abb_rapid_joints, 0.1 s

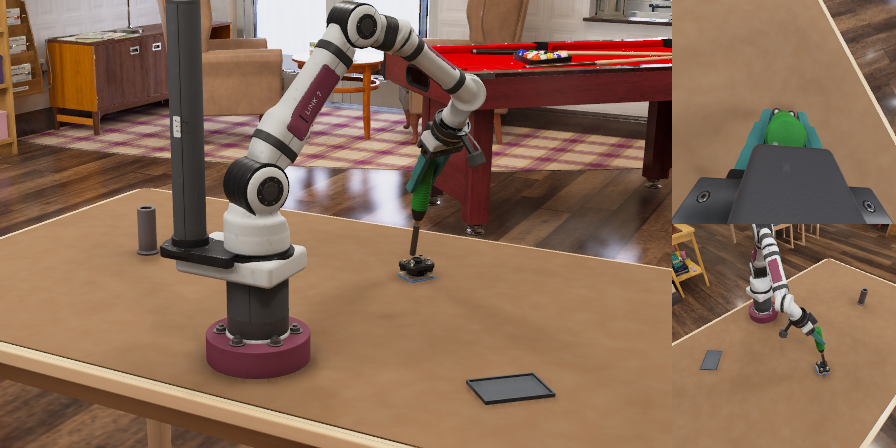R joints 27 32 92 23 70 -133, 465 -82 201, 33 48 -81, 88 -47 8, 32. Camera -1351 -843 701, 85 44 -28, 46 -89 1
MoveAbsJ [27.4,31.8,91.9,23.1,69.7,-133.3], vmax, fine, tool0;
g_MoveTo 32.4;

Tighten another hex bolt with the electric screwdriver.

MoveAbsJ [23.7,33.4,85.8,16.6,70.5,-123.6], vmax, fine, tool0;
g_MoveTo 0.2;
